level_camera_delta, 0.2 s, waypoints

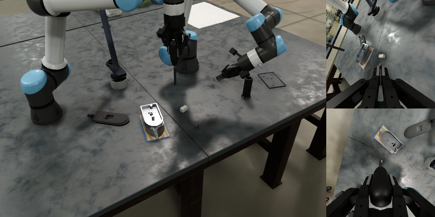R 20 501 1011, -1 100 0, -81 -1 58, 35. L 231 689 1088, -81 58 8, 51 63 59, 2. Camera 865, -3 62 78, 100 5 0

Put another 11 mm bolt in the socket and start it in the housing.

R499499500500499500465 L430500460545475520498
